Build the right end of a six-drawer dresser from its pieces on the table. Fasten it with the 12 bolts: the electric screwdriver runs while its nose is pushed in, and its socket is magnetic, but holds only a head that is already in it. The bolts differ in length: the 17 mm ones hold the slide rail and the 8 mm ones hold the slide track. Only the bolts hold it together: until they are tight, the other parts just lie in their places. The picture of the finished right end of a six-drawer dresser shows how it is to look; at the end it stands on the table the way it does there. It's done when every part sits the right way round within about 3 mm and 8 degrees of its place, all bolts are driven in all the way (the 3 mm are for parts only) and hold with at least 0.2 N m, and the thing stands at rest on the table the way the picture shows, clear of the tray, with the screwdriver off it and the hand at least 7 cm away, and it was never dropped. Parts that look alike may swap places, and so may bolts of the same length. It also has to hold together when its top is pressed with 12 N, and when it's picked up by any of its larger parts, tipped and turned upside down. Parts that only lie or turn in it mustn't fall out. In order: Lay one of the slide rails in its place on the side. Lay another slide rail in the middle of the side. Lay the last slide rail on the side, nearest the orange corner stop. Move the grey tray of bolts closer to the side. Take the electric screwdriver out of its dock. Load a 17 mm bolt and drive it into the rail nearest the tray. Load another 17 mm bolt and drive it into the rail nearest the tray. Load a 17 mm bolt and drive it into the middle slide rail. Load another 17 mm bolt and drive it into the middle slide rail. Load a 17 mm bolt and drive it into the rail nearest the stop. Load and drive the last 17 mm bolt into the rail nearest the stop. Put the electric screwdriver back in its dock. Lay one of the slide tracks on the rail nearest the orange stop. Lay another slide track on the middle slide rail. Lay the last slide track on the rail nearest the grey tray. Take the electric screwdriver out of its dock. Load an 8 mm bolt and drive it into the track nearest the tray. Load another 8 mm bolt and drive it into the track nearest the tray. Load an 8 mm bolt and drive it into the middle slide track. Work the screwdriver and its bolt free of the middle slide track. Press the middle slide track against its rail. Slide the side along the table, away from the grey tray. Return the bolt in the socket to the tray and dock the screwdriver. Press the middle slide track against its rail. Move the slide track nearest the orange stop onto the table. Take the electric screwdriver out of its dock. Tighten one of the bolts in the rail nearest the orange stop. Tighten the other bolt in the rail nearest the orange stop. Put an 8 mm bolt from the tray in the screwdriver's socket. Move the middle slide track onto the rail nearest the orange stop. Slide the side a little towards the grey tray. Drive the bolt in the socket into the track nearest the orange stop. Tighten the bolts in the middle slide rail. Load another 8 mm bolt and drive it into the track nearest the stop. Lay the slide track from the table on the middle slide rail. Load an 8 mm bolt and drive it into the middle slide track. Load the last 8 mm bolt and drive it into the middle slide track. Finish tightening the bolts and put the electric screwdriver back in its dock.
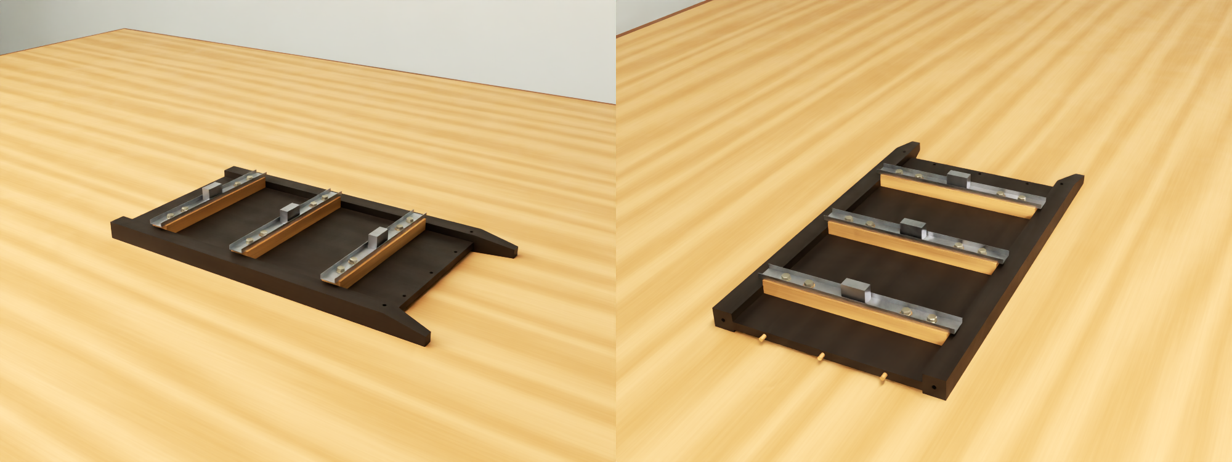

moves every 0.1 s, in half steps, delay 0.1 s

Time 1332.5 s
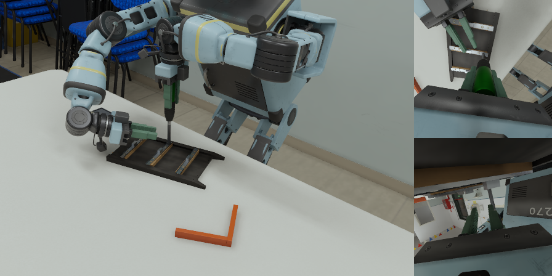C530 R471657525596521519481500598024e427599576 L481638533502600497542502591031e541581487

hold
hold
hold
hold
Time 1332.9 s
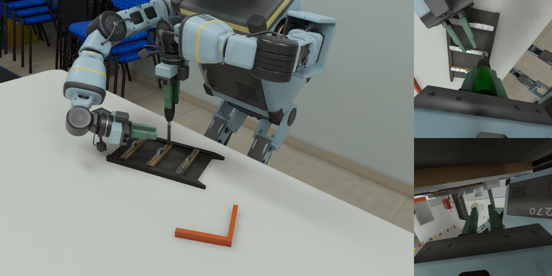C530 R471657525596521519481500598024e427599576 L481638533502600497542502591031e541581487

hold
hold
hold
hold
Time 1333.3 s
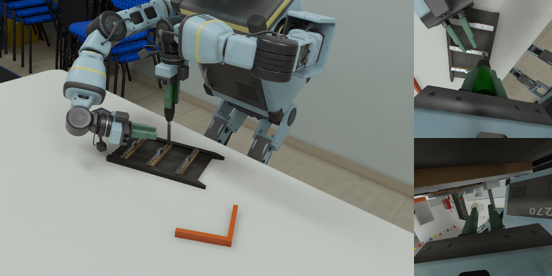C530 R471657525596521519481500598024e427599576 L481638533502600497542502591030e541581487

hold
hold
hold
hold
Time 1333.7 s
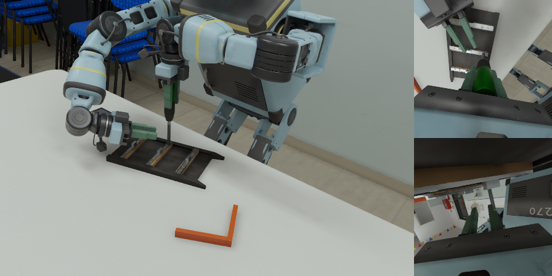C530 R471657525596521519481500598024e427599576 L481638533502600497542502591030e541581487

hold
hold
hold
hold
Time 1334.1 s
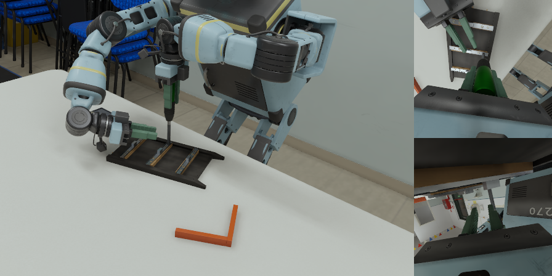C530 R471657525596521519481500598024e427599576 L481638533502600497542502591031e541581487

hold
hold
hold
hold
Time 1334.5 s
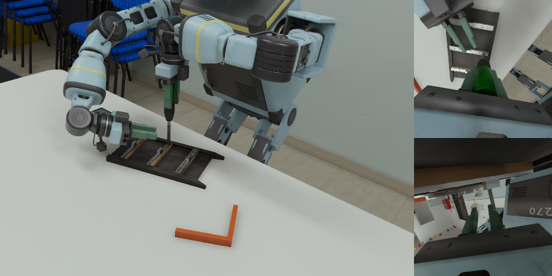C530 R471657525596521519481500598024e427599576 L481638533502600497542502591031e541581487

hold
hold
hold
hold
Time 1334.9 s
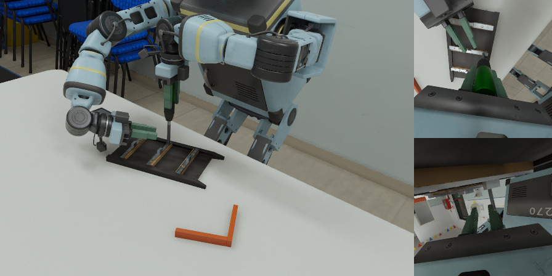C530 R471657525596521519481500598024e427599576 L481638533502600497542502591031e541581487

hold
hold
hold
hold
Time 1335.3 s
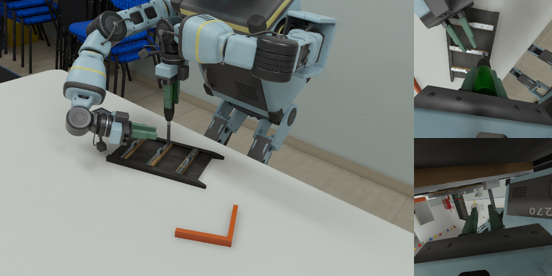C530 R471657525596521519481500598024e427599576 L481638533502600497542502591030e541581487

hold
hold
hold
hold
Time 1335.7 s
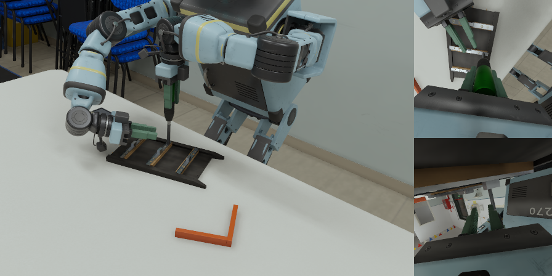C530 R471657525596521519481500598024e427599576 L481638533502600497542502591030e541581487

hold
hold
hold
hold
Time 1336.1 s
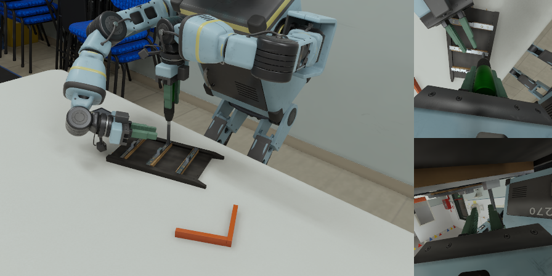C530 R471657525596521519481500598024e427599576 L481638533502600497542502591030e541581487

hold
hold
hold
R500500500500500500476
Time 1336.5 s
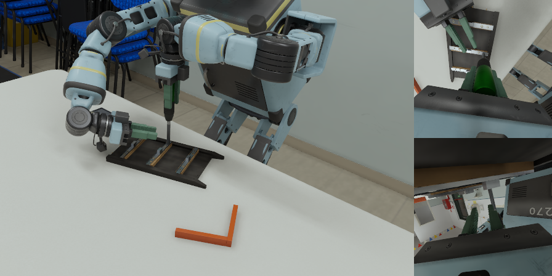C530 R471657525596521519481500598024e427599576 L481638533501600497542502591031e541581487

R497500500499506506500
R494500499501514512500
R490500500502524519500
R487500500502534522500
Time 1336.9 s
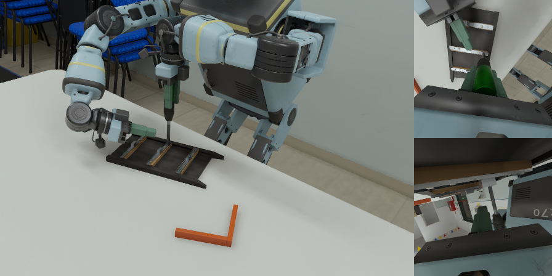C530 R470657525596526512488498599000e425596577 L481638533501600497542502591030e541581487

R482498499502540522500
R482498499500544520500
R480496498500546516500e458450561
R480496498499548511500
